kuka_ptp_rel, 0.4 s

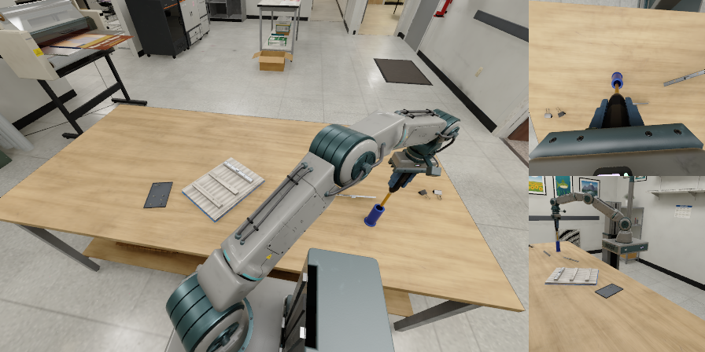R joints 129 53 -16 53 13 75 -60, -420 -468 251, 0 0 -100, 99 15 0, 29. Torso joints 534. Base. Head -80 47. Camera -63 71 785, 12 -67 -73, -98 -17 0

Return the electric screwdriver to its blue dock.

PTP_REL {A1 -0.14, A2 2.82, A3 0.46, A4 3.87, A5 0.60, A6 -6.60, A7 -0.59}
GRIP(19.5)
